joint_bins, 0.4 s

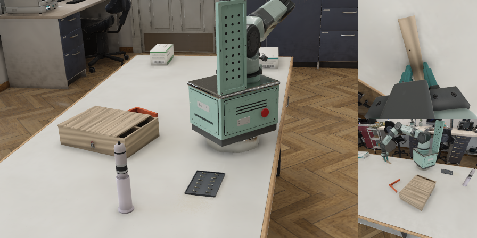R joints 67 77 43 78 -61 49 -113, 415 -415 16, 0 0 -100, 96 29 0, 31. Camera -1368 1002 772, 81 -46 -37, -51 -86 -5

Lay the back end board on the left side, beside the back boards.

129 123 130 132 131 130 128 64
